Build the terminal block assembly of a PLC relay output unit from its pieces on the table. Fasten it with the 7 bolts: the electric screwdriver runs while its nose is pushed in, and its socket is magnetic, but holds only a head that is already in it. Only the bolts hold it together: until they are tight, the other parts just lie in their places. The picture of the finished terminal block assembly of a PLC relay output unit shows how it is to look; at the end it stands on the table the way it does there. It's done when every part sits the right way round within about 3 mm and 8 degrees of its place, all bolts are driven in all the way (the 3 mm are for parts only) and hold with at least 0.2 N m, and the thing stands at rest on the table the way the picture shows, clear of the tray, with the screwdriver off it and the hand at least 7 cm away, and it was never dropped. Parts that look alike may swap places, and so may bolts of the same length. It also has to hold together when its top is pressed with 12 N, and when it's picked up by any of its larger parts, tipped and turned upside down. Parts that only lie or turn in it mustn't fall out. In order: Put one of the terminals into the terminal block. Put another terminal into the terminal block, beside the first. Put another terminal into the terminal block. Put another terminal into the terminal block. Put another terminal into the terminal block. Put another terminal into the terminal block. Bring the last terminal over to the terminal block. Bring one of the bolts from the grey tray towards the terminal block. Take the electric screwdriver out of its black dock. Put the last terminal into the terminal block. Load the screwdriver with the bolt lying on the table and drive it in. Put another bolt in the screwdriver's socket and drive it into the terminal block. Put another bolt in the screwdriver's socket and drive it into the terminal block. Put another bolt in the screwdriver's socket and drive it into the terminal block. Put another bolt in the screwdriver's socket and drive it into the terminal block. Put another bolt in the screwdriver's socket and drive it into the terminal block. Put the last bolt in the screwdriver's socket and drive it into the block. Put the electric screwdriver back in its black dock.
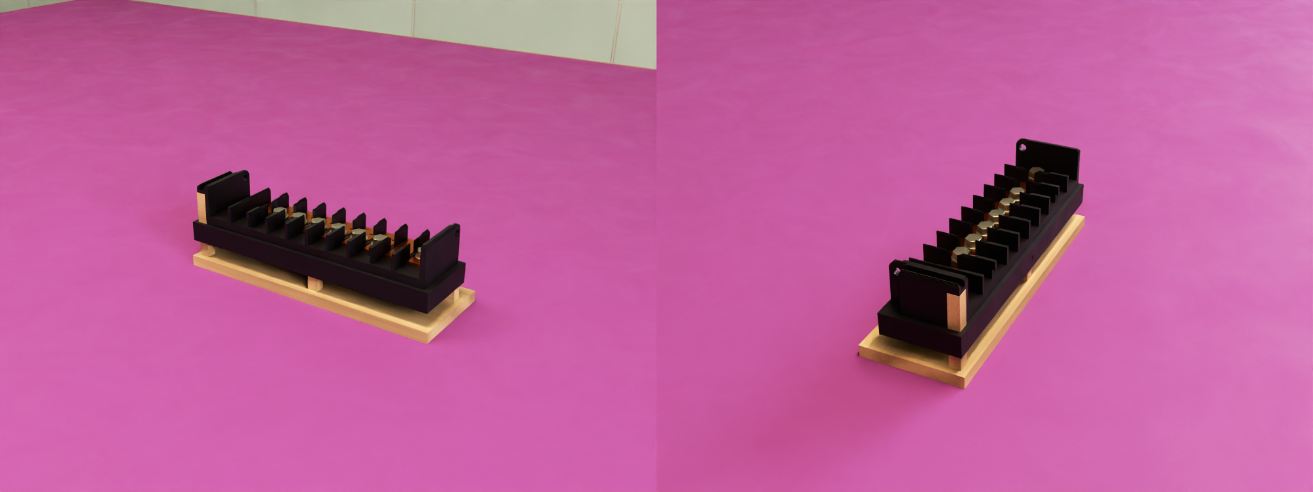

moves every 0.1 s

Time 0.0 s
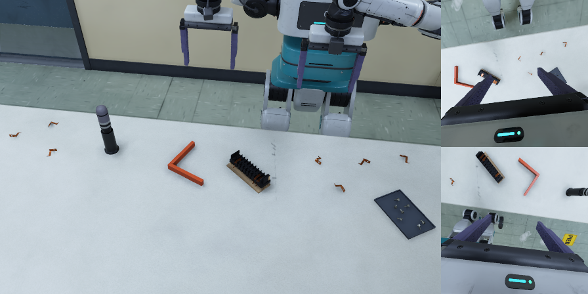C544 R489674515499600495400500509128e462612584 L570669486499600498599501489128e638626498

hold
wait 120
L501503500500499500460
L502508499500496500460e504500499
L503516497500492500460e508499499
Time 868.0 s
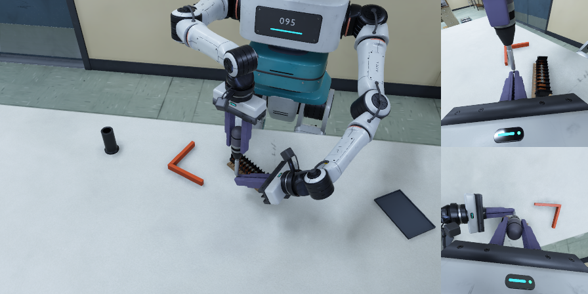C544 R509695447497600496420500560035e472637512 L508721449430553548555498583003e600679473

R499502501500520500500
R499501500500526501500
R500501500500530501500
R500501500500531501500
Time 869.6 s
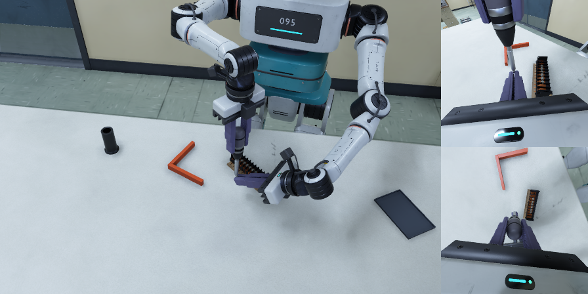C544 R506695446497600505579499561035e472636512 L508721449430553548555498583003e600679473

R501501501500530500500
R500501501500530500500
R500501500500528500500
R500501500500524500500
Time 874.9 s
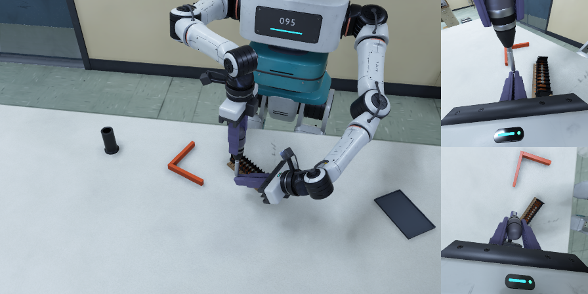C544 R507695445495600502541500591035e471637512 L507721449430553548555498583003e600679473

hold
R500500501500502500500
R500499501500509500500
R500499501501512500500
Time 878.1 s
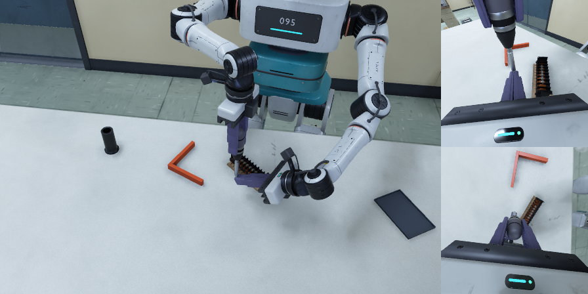C544 R507696445496600503547499588035e472637512 L508721449430553548555498583000e600679473

hold
hold
hold
hold
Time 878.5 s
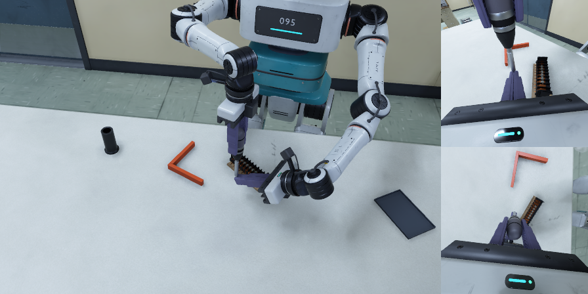C544 R507696445495600503547499588035e472637512 L508721449430553548555498583000e600679473

hold
hold
hold
hold
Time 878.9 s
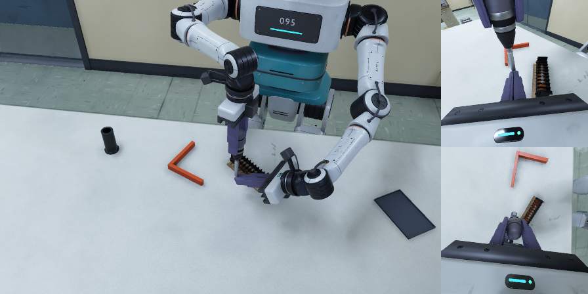C544 R507696445495600503547499588035e472637512 L508721449430553548555498583000e600679473

R501497500
R501495499
hold
hold
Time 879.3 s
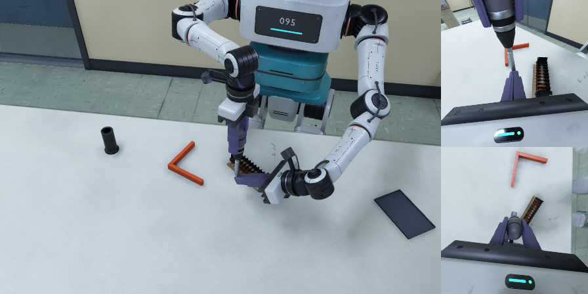C544 R507695445495600503547499589035e473636512 L508720449430552548556498583000e600679473

R501500500500498499500
R500501500500494499500
R501500500500484500500
R500499500500475500500
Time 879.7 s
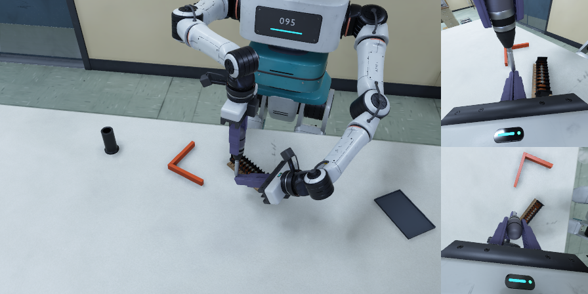C544 R508695445494600503530499595035e473637512 L508721449430552548556498583002e600679473

R501499500500470499500
R500500500499468499500
R500500500500468499500
R500499500500469499500
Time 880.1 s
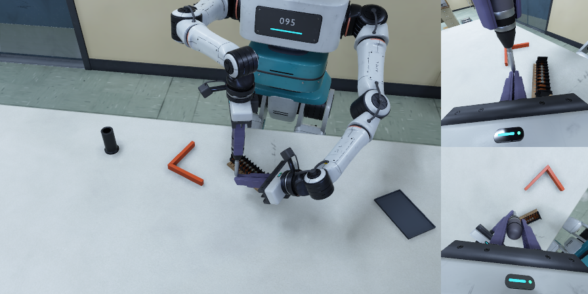C544 R508695446495600500482499598035e472637512 L508721449430553548555498583002e600679473

R501499500500469499500
R501499500500468499500
R501499500500468500500
R501499500500469500500
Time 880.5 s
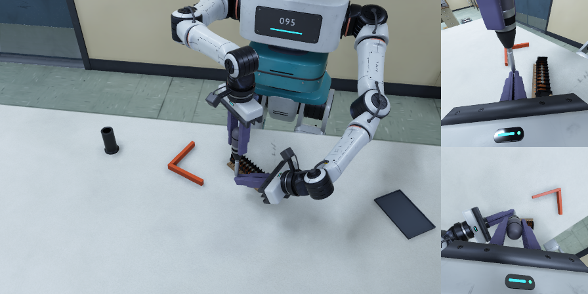C544 R509695446495600497438499578035e472638512 L508721449430553548556498583002e600679473

R501499500500469499500
R501499500500468499500
R501500500500468499500
R501500500500469499500
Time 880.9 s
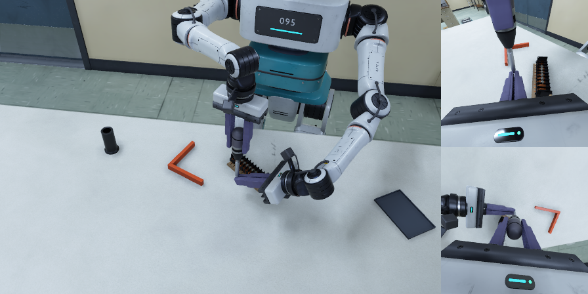C544 R509696447497600495408499540035e472638512 L508721449430553548555498583003e600679473

R501499500500469499500
R501499500500468499500
R501499500500468499500
R501499500500469499500
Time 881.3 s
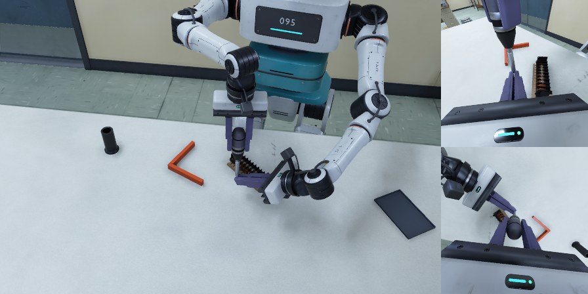C544 R509695448500600495400500492035e473639512 L508721449430553548556498583003e600679473

R500499501500471499500
R500499501500475499500
R500499501500486499500
R501499500500498500500
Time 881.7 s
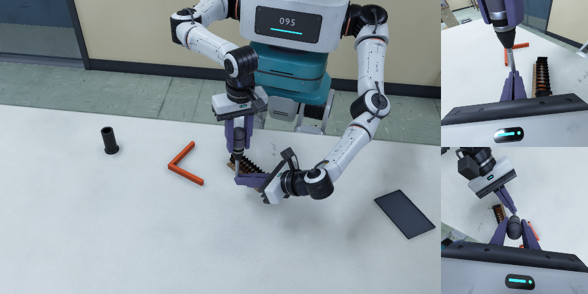C544 R509695448502600495407500464035e472639512 L508721449430553548556498583002e600679473

R501499500500508500500
R500499501500514500500
R499499501500511499500
R499499500501505499500
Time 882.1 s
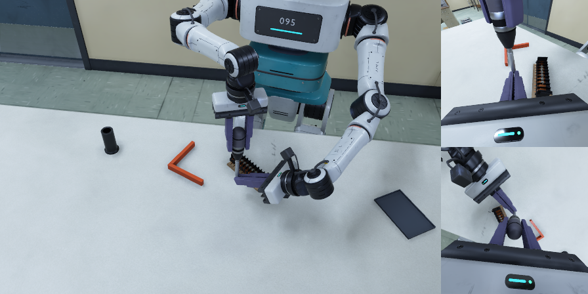C544 R509695448501600494402500478035e472639512 L507721449430553548556498583002e600679473

hold
hold
hold
hold
hold
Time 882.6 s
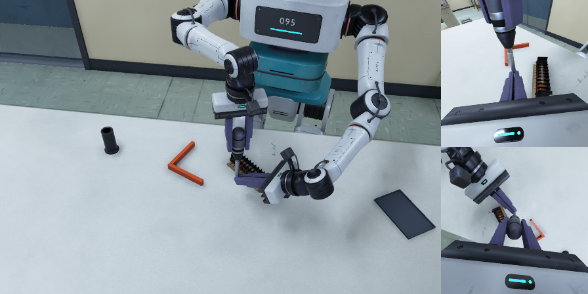C544 R509695448501600495402500479035e472639512 L508721449430552548555498583003e600679473

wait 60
L500500500500500500540
L500500500500500500540
L500500500500500500540
L500500500500500500540
